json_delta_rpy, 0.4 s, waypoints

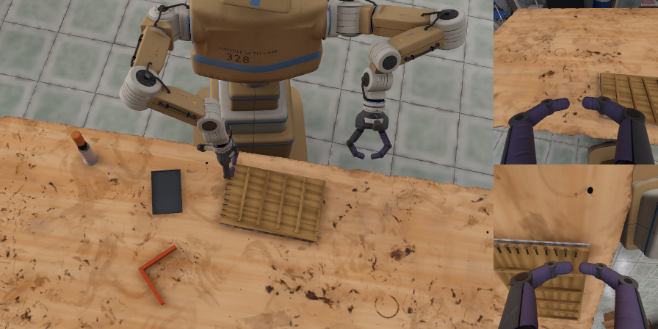R 394 -87 47, 11 22 -97, -97 25 -5, 8, tips 0 -13 130, 0 12 131. L 458 298 233, 74 -6 -67, -9 -100 0, 17, tips 0 17 130, 0 -16 130. Base. Camera 1052 -116 1742, -37 4 -93, 5 100 2

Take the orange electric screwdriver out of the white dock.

{"right": {"position": {"x": 0.1, "y": -0.7, "z": 3.4}, "rotation": {"roll": -0.1, "pitch": 0.1, "yaw": 0.0}, "grip": 0.07, "thumb": {"thumb_x": 0.0, "thumb_y": -1.6, "thumb_z": 0.0}, "index": {"index_x": 0.0, "index_y": 1.6, "index_z": 0.0}}, "left": {"position": {"x": 0.1, "y": 0.3, "z": -0.2}, "thumb": {"thumb_x": 0.0, "thumb_y": 0.1, "thumb_z": 0.0}, "index": {"index_x": 0.0, "index_y": 0.5, "index_z": -0.1}}}
